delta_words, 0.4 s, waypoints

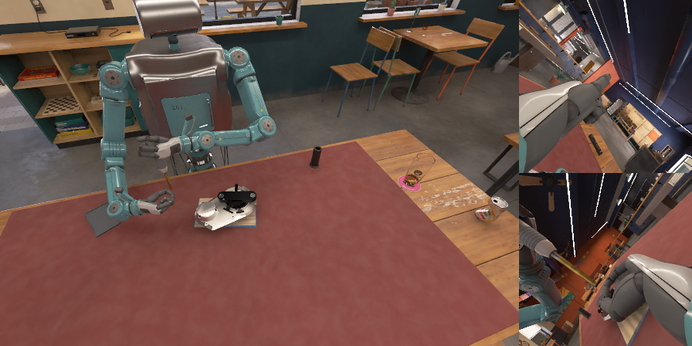R -323 709 599, 73 -19 66, 66 -4 -75, 0, tips 18 42 104, 19 52 107, 7 45 62. L -389 479 598, -99 -14 1, -1 14 99, 0, tips 66 -94 80, 22 -40 74, 5 -41 74. Base. Camera 850, 0 71 70, 100 -1 0

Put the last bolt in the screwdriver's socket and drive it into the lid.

R left 6 down 1 near 1 tipnear 2 ccw 2t500503499i500498499m500500500 L right 1 up 3 away 1 tipaway 0t498499500i501499495m500499494 B500500500
